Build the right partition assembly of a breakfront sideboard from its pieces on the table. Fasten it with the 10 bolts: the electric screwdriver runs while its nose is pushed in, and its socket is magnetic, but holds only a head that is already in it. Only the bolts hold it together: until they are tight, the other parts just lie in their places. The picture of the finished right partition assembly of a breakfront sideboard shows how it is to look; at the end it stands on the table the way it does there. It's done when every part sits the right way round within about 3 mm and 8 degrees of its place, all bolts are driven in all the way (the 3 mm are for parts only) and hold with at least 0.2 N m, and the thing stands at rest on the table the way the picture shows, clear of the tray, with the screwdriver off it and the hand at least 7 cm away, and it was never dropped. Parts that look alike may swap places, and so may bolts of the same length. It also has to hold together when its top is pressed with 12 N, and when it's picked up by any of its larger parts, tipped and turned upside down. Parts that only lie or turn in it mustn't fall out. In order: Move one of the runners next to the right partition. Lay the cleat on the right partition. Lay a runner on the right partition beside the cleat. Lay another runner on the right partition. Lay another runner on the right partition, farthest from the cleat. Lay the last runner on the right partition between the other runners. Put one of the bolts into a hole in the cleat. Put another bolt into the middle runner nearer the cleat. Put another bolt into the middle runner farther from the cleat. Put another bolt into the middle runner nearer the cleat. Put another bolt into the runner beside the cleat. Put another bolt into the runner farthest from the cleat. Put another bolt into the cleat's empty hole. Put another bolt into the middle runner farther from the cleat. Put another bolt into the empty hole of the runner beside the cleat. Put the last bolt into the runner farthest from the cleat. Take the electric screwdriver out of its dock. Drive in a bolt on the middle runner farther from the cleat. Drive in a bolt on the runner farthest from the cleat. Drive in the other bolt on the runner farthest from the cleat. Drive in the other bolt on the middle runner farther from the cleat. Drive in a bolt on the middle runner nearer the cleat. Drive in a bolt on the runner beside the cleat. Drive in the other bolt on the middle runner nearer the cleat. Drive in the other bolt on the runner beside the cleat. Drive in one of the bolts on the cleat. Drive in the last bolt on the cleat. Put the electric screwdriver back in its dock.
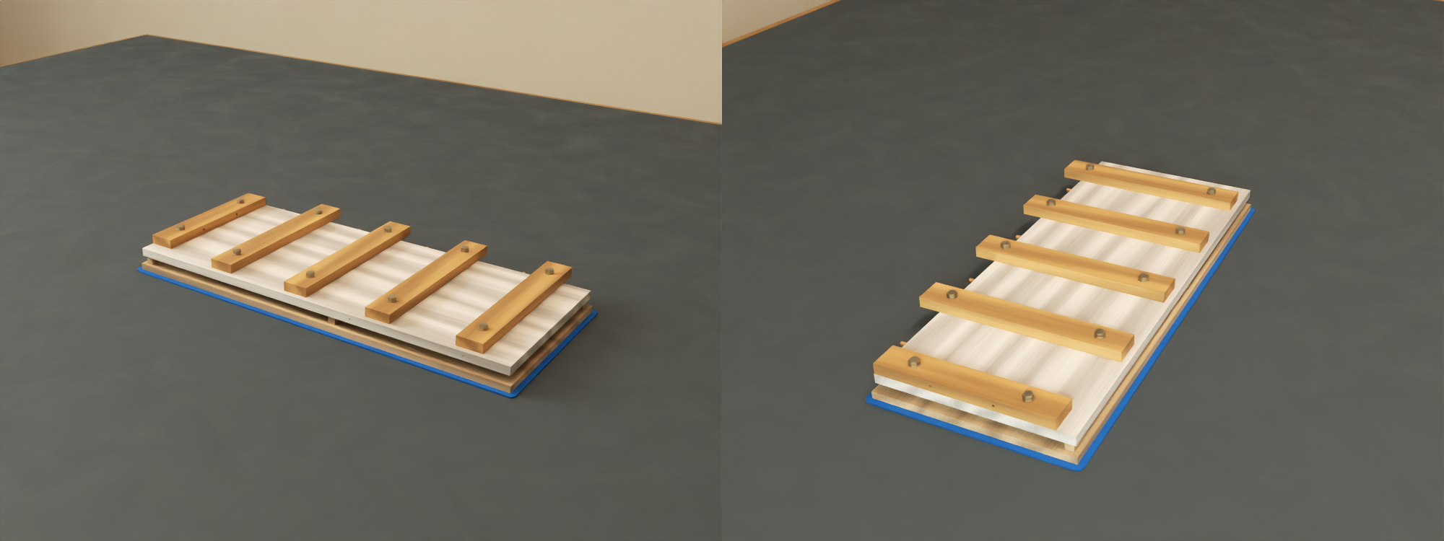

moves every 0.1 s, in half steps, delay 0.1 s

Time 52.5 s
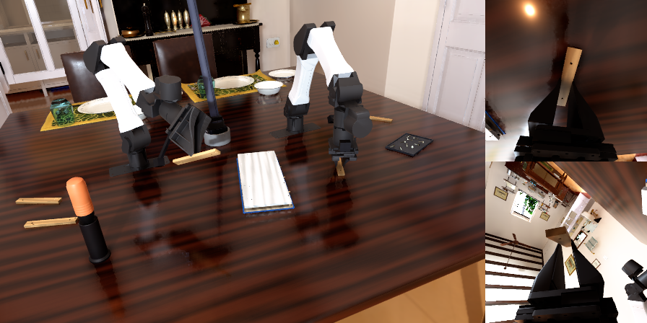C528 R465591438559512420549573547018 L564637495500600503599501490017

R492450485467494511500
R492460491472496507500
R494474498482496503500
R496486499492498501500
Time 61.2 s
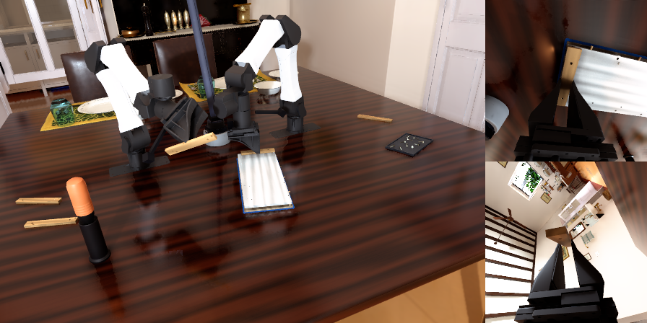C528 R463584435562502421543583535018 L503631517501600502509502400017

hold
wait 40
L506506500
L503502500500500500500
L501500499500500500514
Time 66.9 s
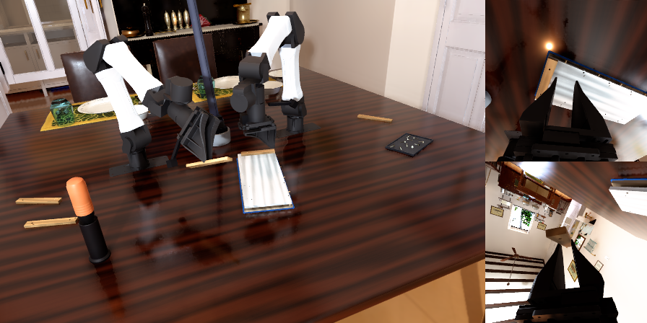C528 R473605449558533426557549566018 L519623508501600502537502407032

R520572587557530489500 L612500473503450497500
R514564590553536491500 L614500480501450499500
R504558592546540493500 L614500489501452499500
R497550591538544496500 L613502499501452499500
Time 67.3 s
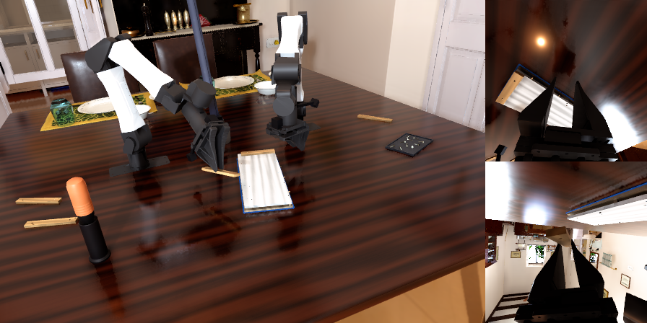C528 R476620466547557432573518566018 L540623503501600503565502424034

R490540587530546497500 L612502506501452499500
R485528580520546496500 L612502516501452499500
R482518569511544496500 L612502524501452499500
R482508556504538496500 L610504533501452499500
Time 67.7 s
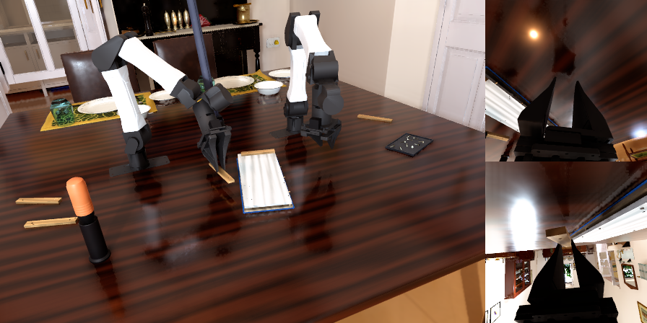C528 R473628484528569433590505543018 L562623504500600503586501448034

R487504542498532496500 L607504539501452499500
R491508532494526495500 L603502543501454499500
R493516520494518495500 L601502552501454499500
R492526512 L599502560501454499500
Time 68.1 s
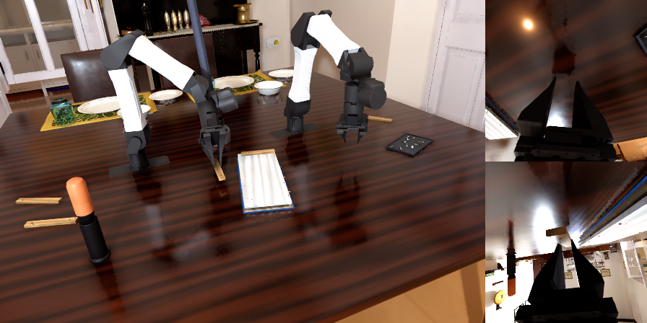C528 R470630492516568429597502524018 L582624512500600503597501477034

R493528505497504500500 L595502568501454499500
L591504569500454497500
L588506575500454497500
R496508499 L580506584500454497500
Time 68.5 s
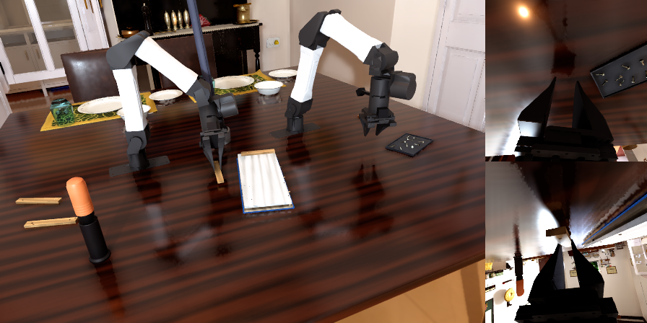C528 R470633493515568428598500521018 L599624526500600503600500508034

L574506592500456497500
L567504596501456499500
L559506600501456499500
L552506604501456499500
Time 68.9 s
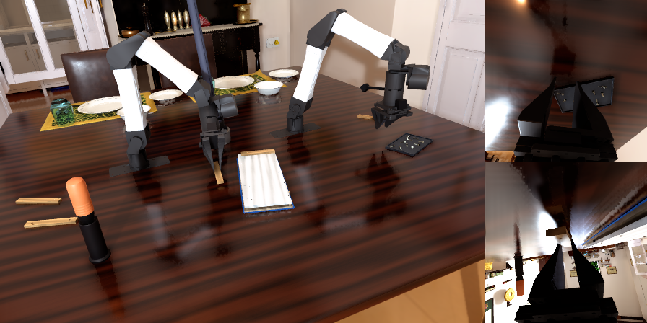C528 R469633493515568428598501521018 L612625544500600503593499536034

L542506609501456499500
L535506611501456499500
L528506610501458501500
L522506608500460500500
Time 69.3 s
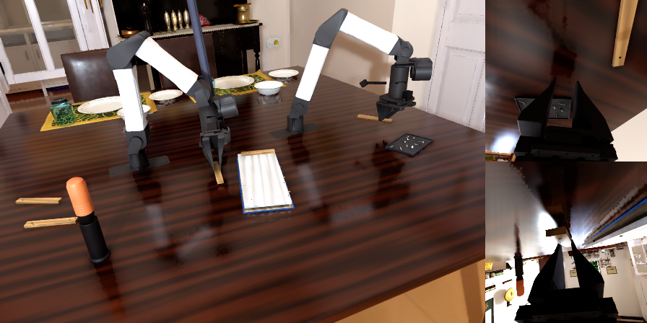C528 R469633493515568428598501521018 L619626565499600503579499561034

L513506600503462500500
L506506590503466500500
L500512575501472501500
L494526558500478503500
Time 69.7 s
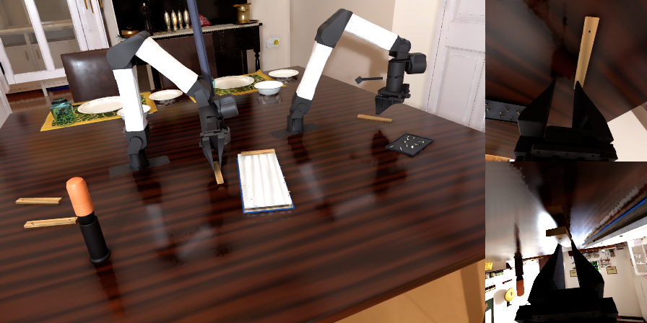C528 R469633493515568428598501521018 L621627583499600503563499578034

L494536540500484503500
L493538523
L492534509
hold
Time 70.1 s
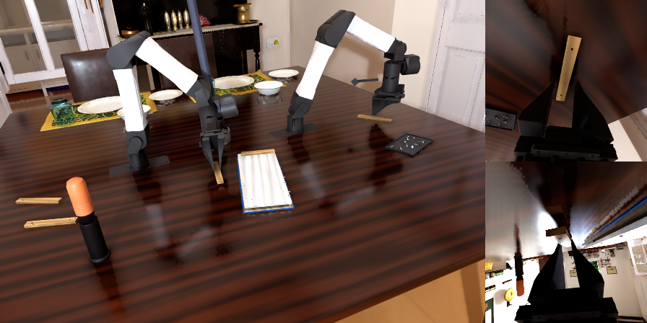C528 R469633493515568428598501521018 L620631589498600502556499583034

hold
hold
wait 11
R497508500 L499516499
R497512500499500501500 L501520493500500503500
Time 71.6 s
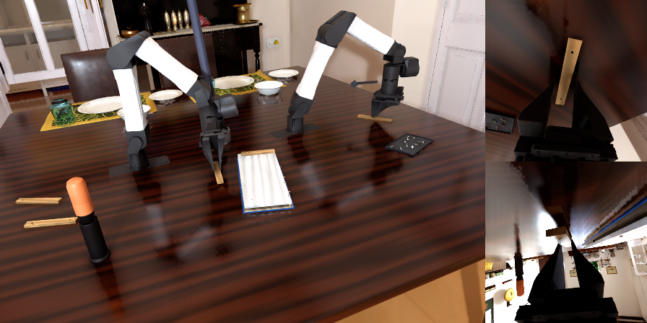C528 R469634493515568428598501521018 L620632589498600503556499583034

R499514499 L500522494
R499514499 L498520493
L500518494
R496510499 L500518494
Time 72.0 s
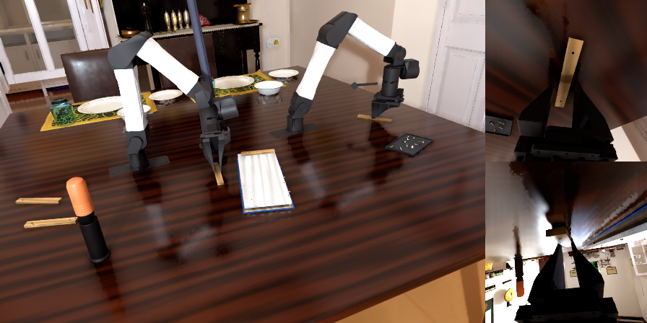C528 R469635493515568428598501521018 L620635589498600503556499583034

L498516496
hold
hold
L498512496499500501465
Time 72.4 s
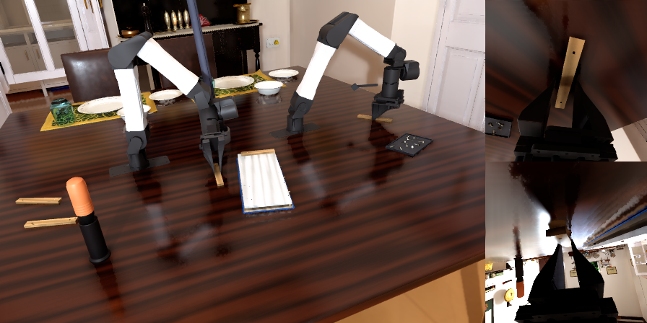C528 R469635493515568428598501521018 L620635589498600503556499583034

hold
hold
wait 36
R499504499
R500500500500500500516
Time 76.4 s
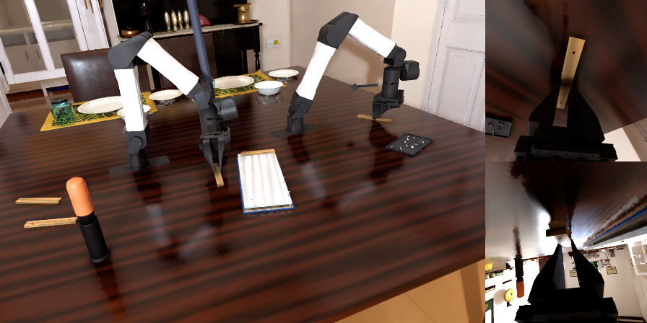C528 R469635493515568428598501521018 L621635589498600502556499583018

R500498500
hold
R501498501
L498508496
R501484496500500497500 L500490494499500499500
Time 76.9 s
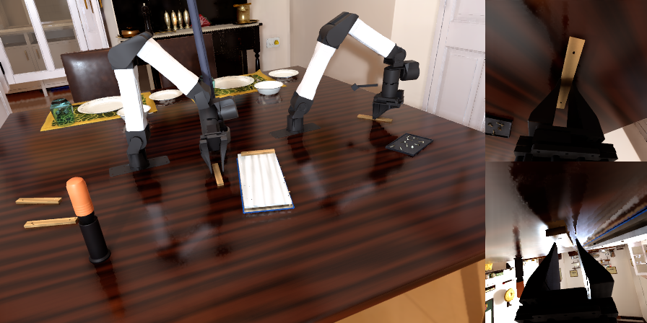C528 R469635493515568428598501521034 L621635588498600502556499583018

R504468493498502496500 L504468493497500497500
R502452494501502499500 L502446491494500495500
R498444493506500502500 L501432487490500494500
R487450472512500511500 L484440467476500494500
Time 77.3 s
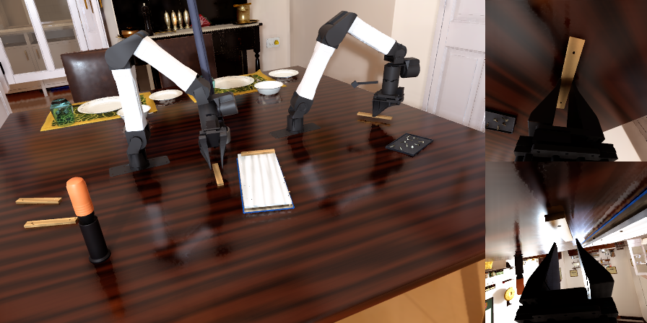C528 R469629492514569429598502521034 L619629587497600499556502583018

R471462448520502520500 L463458446457500497500
R456470429528502525500 L446468428446500498500
R447472424533500523500 L438470419440500498500
R441468424535498518500 L441464416436500497500
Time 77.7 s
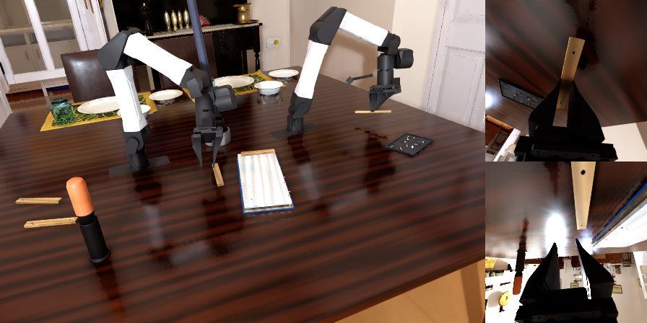C528 R461624479500581441597514521034 L612623574499595467556527578018

R434464426535496512500 L444456416436498494500
R430460431533494505500 L448450422440496492500
R428458436531492501500 L453450429444496494500
R428458442527490494500 L461452442451496495500
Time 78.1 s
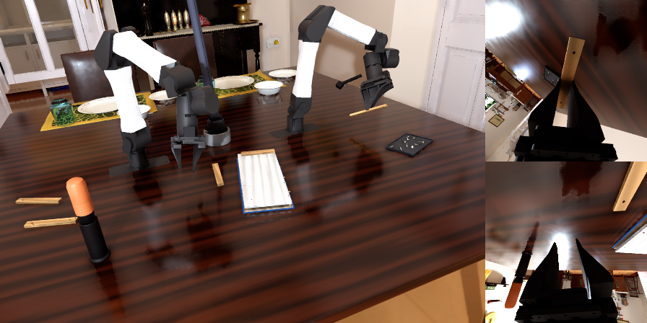C528 R447619465496592461595516527034 L603615559504574433556554563018

R430458449522490490500 L466454451458496493500
R434462457516490490500 L472458462466496494500
R443464465512492489500 L477464472473496495500
R450466472508492488500 L485476481481496497500
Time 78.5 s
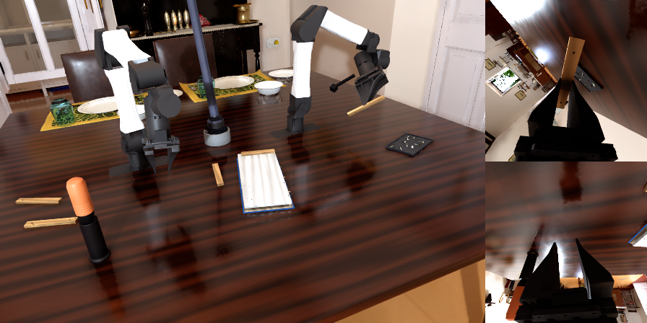C528 R434613456503596474594507534034 L598608551509556418557565551018

R459470477505494488500
R466474484502494491500 L491492495494500500500
R474476487501496493500
R485482492
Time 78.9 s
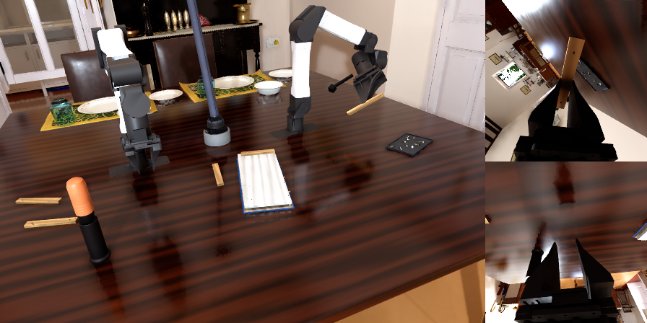C528 R427610453508597477593501538034 L597607550510553416557566549018

R494486495498498496500 L496496499
hold
hold
hold
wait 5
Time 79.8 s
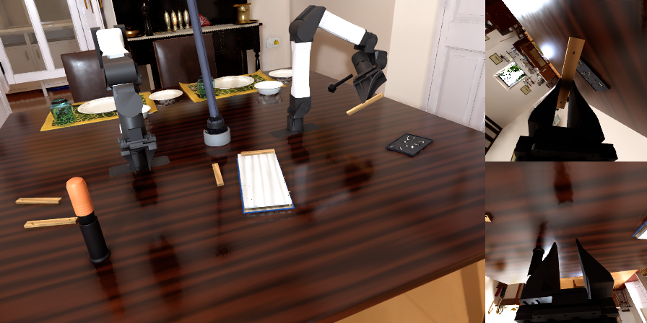C528 R426609452509597477592500538034 L597607550510553416557566549018

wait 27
R500490500498500496504
R490496496497498500500 L498500493501504499500
R474502493496494507497 L500508484505512497500
R458508490496488510500 L497512473511522496500
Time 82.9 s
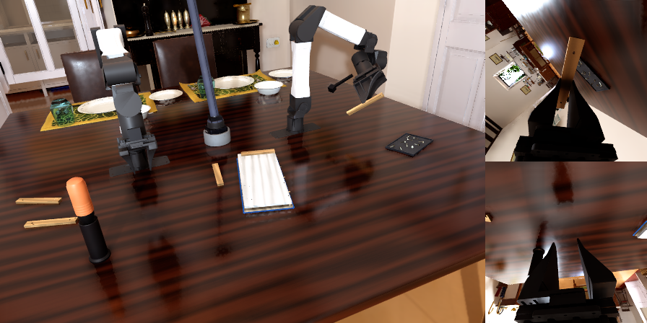C528 R425609452509597477592501539038 L597607549508554416558566548018

R444514491497484513500 L489514464513530498500
R431518490498480517500 L484516454515536498500
R419518489498476520500 L478520446518542495500
R406518489500472524500 L469522438519548493500
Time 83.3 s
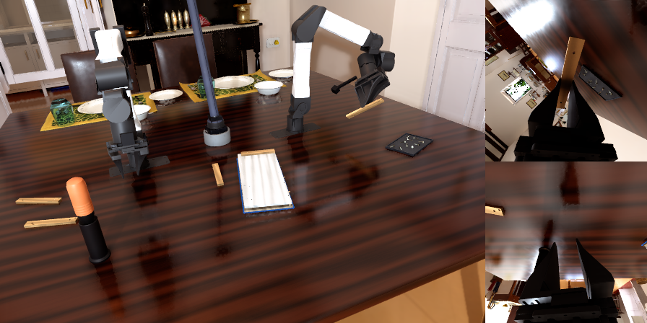C528 R414612450502597477586510550035 L594610542492561421568561540018

R395520492502468525500 L465524434521552492500
R391522500506466527500 L460526433523556489500
R387522504509464526500 L455524433522558487500
R387522513512462526500 L451522435520556486500
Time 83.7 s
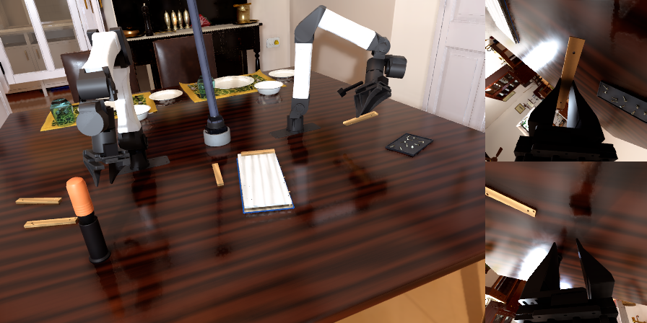C528 R394617449491598480570521568035 L585614529469572438583553519018

R386522520514462526500 L449524437519556482500
R390520528517460526500 L447522440517558481500
R391518532521458524500 L441518443516558479500
R398518540524458521500 L438516443514558478500
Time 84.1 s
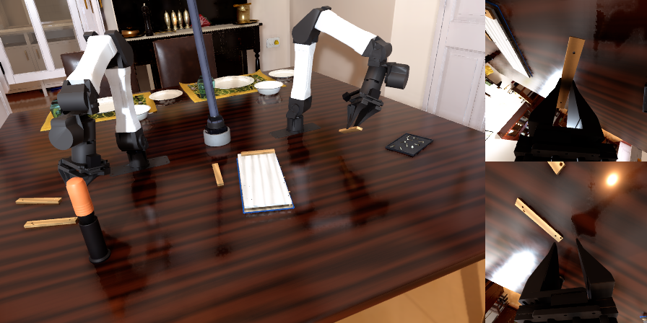C528 R373621453479597487545521587035 L574618517457582462590543491018

R405518547527462518500 L433516446511556478500
R418520550526464515500 L429516451510556477500
R432520547526468513500 L426514454508556475500
R450528541523474507500 L421512454506558476500
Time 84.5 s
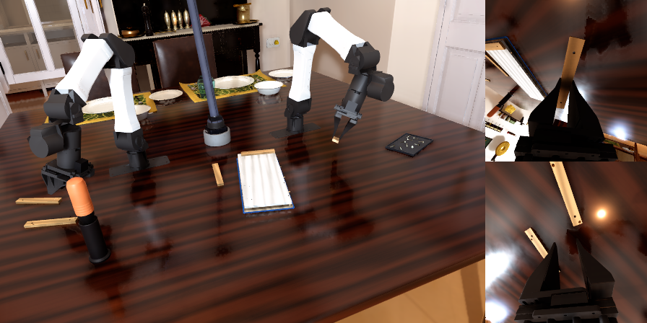C528 R355625462471596498519508598035 L560621508459590486585533459018

R467538532519480503500 L418512457503558476500
R480544522514488502500 L411512462501558474500
R490540515 L407510466498558475500
R496526510 L403510471496558475500
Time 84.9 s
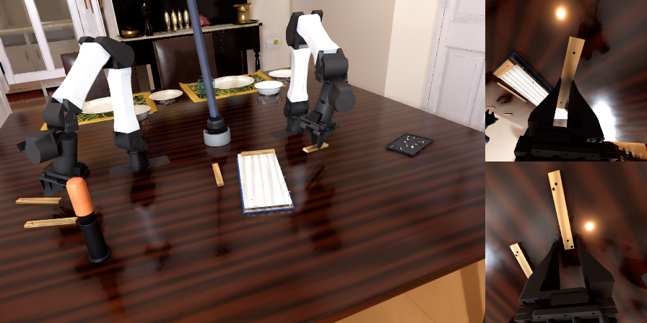C528 R350631466468595505507498600035 L543623501471596502567522429018

L399508478494558473500
R498508506 L398504485493556475500
L399502491490554478500
L409502497490548481500
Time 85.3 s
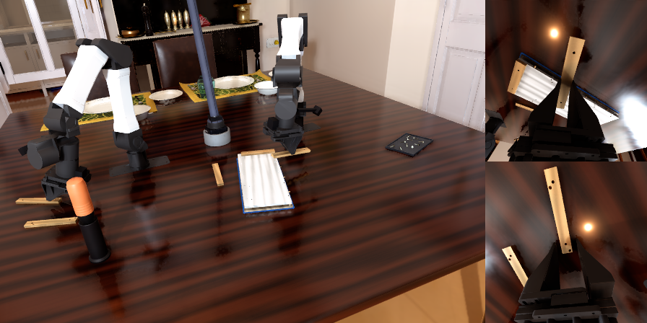C528 R350633467468595505507497600035 L523624498488599507538511408018

L415504502490544484500
L432512507493536486500
L450524509496526489500
L469532505497516492500
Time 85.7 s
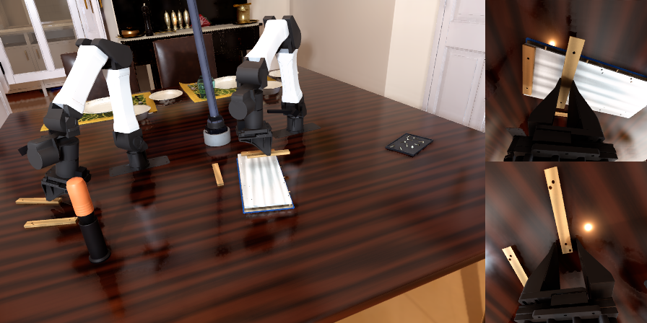C528 R350633467468595505507497600035 L508625500499600504513504401018

L487534502
L499528504
hold
L501512501
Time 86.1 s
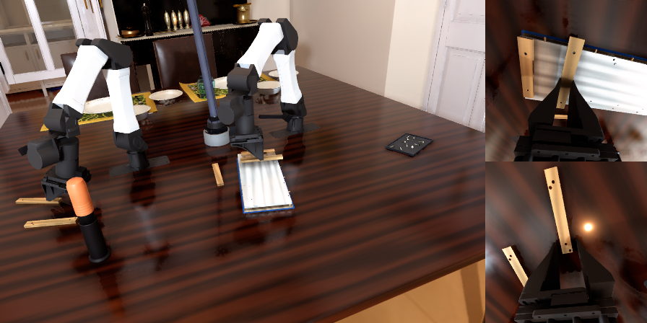C528 R350633467468595505507497600035 L505629501501600502509502400018

hold
L501510501500502497500
hold
hold
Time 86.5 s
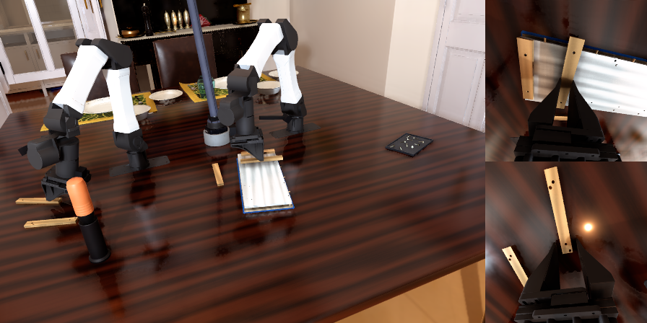C528 R350633467468595505507497600035 L505630501501600502509502400018

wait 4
R499508504
R501512501501500499500 L500508497
R504518501500500497500 L497508495
R504518501 L497510495
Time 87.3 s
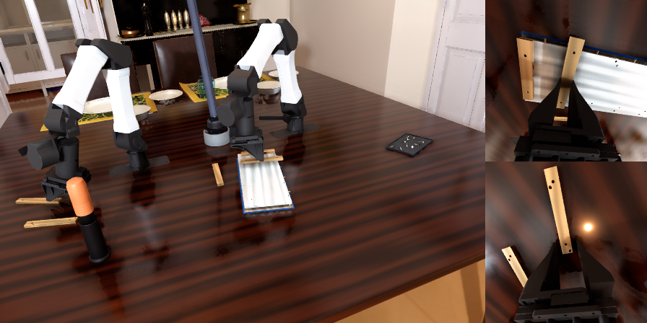C528 R350634466469595505507497600035 L505630501501600503509503400018

R503518503 L497510495
R501516501499500499500 L498510493
R501516501 L498512493500502497500
R503512500500500497500
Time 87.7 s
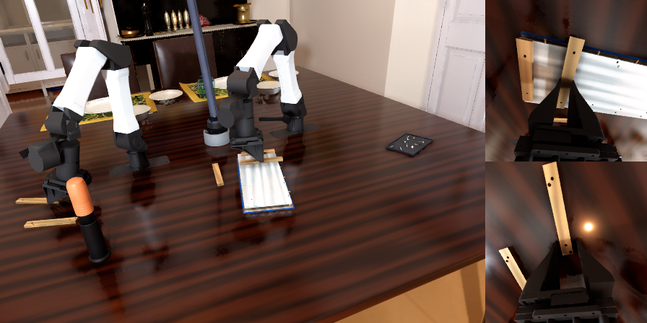C528 R350636466469595504507498600035 L505631501501600503509503400018

L498514493
hold
R503508500500500497465
hold
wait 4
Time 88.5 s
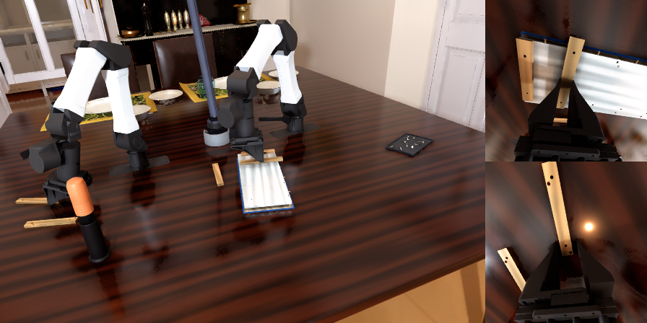C528 R350636466469595504507498600028 L505631501501600503509503400018

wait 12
L494512489496500502500
L488510484493500505500
L483508477490502505500
L481508470488502505500
L481508470486500507500
L481508470
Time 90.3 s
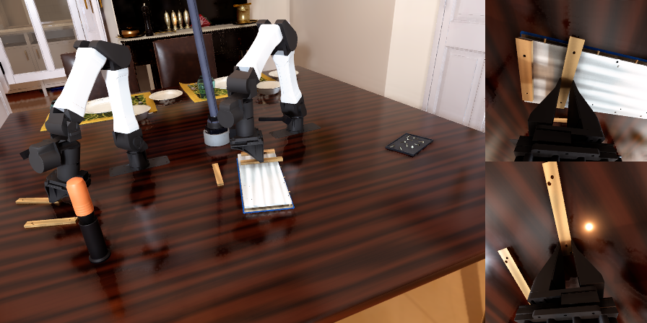C528 R350636466469595504507498600018 L505631500501600502509502400018

hold
hold
hold
hold
hold
hold
hold
hold
hold
L491508489496502502500
L503510508504500498500
L511512521510500495500
L513512528512500492500
L512512529
L515512529512500492500
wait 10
L513512528
L511508523510502495500
L510504519507502498500
L513504525510502495500
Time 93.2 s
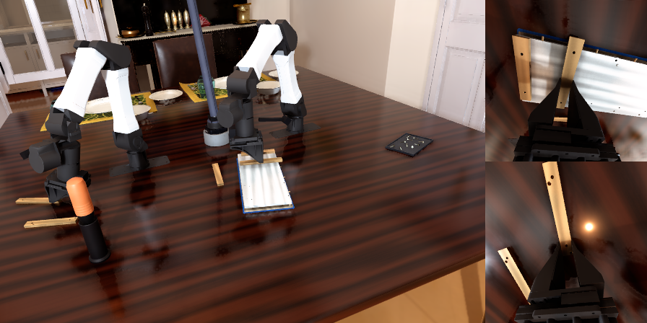C528 R350636466469595504507498600018 L505631500501600502509502400018

L516504530512502495500
L516504527512500495500
L513504530
hold
hold
L515504529512500495500
L515504529
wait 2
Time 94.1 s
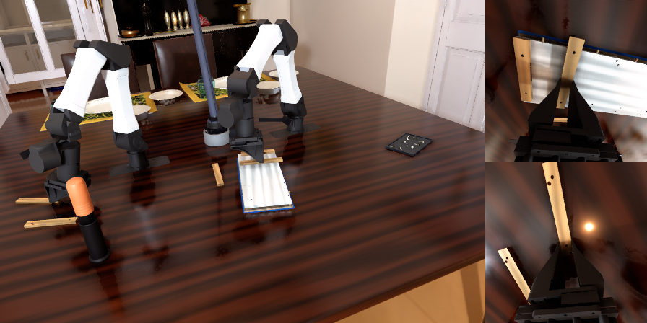C528 R350636466469595504507498600018 L505631501501600502508502400018

hold
hold
hold
L505504518507500498500
L495506506501500501500
L495508503
L495506506
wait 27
L497504503501500501500
L499500499500500500515
L499498499500500500514
hold
hold
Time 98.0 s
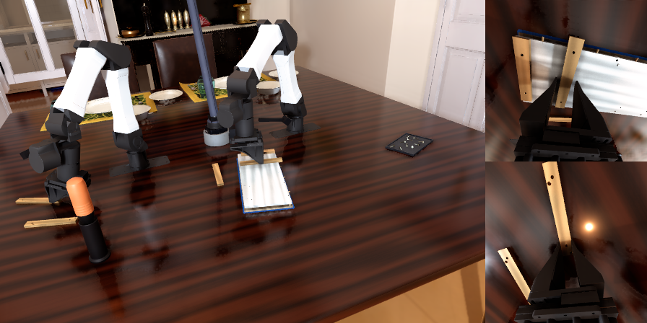C528 R350636466469595504507498600018 L505631501501600502508502400032

hold
R503494500500500500500 L500486497497500500500
R501472496500498503500 L504468493497498500500
R502452491496500502500 L501450493497492503500
R507438480484502500500 L490440496499486507500
R522446469470506498500 L483454501505474512500
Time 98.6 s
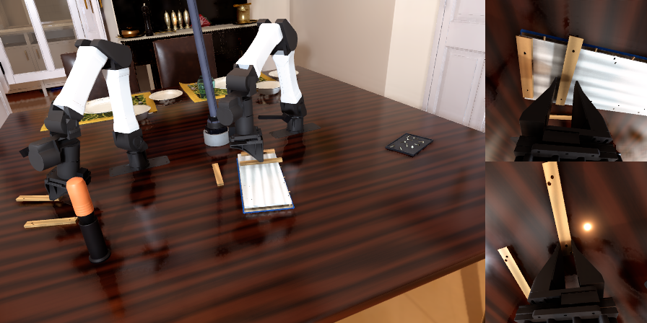C528 R351632466469595504507498600018 L505627500501600503511503401032

R539464459456508496500 L478480504512460516500
R554476451447508491500 L471500506519448517500
R562482451441508485500 L463508505524442518503
R571482450439506481500 L460508502527440518500
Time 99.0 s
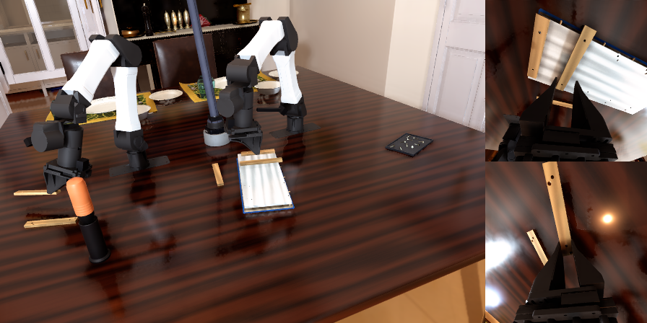C528 R358625458472593477513527595018 L500623501488599509536513408033

R575478451440502477500 L462502501527440518500
R579472453442498472500 L459496498528440517500
R584470457441496470500 L457492494529440515500
R590466462444492464500 L455490490532440515500
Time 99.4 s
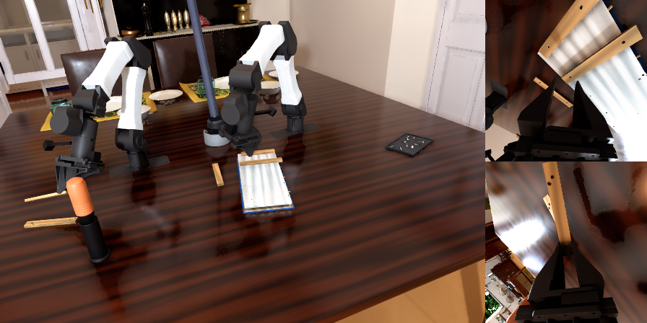C528 R372620448486580442521560577018 L492623501471594518566533433035

R594466466451488459500 L458488487534442516500
R602462470455484455500 L459484483536442516500
R609462476462480453500 L460480478538444515500
R612460484469476451500 L463476475538446515500
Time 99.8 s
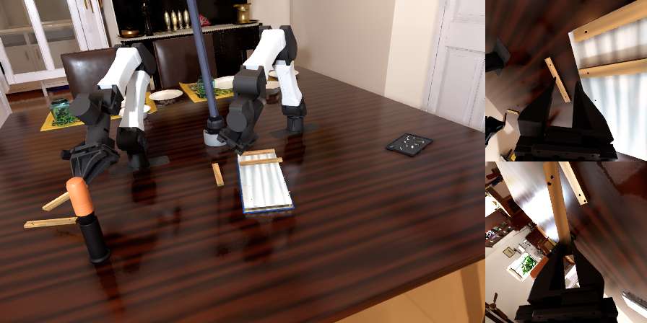C528 R391613442511557419535574557018 L484620499454586523581551471035

R616458493474470448500 L466474472541446514500
R616460504483468447500 L470472468543448514500
R617462513488464450500 L471470461546450514500
R618462521496462451500 L473468458548450515500
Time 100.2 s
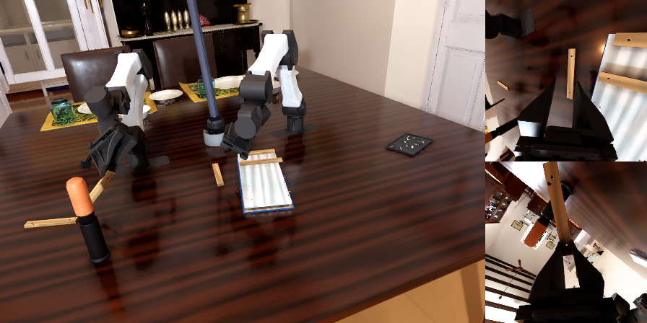C528 R413604441543535417550568554018 L477614494438574525578560515035

R613462533503460454500 L479468455548452515500
R613458541507458456500 L484468451551454515500
R609452546510456458500 L488468447552456517500
R605448550516454461500 L492466442554458518500
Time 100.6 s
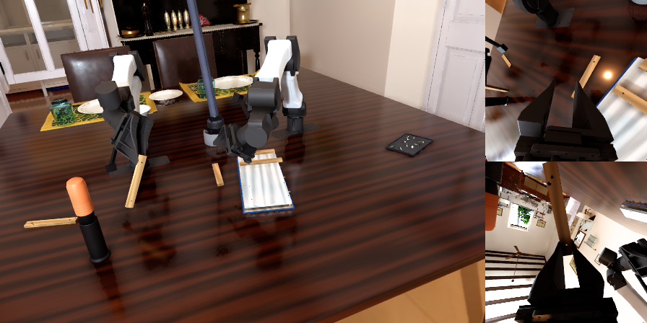C528 R434597447572520433552549570018 L473607485423559525561556556035

R596452555519454466500 L498466439554460518500
R584452556520456472500 L503468436554464518500
R571456555518460476500 L506470436552466519500
R558462552517464481500 L506474439548470518500
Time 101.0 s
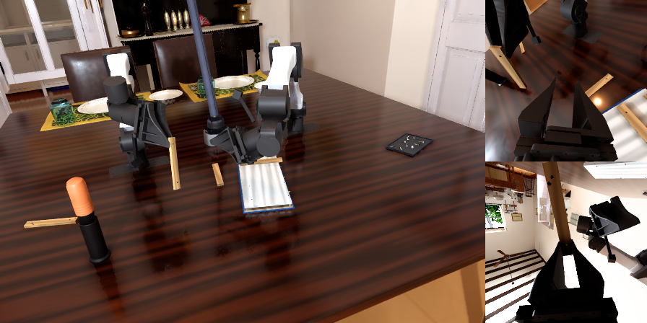C528 R452591458591511459537527589018 L472600474412542521538537585035

R548466548513470485500 L505480446545474516500
R538472539511476488500 L498482460535482515500
R527474529508480491500 L486478480523490513500
R517478520502486494500 L483486493515494508500
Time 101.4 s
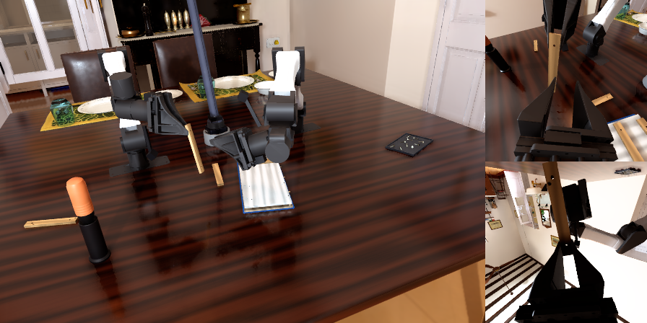C528 R460588467597507477522514597018 L471595466405528517522516596035

L479492503507498504500
L481486507
L486478509
hold
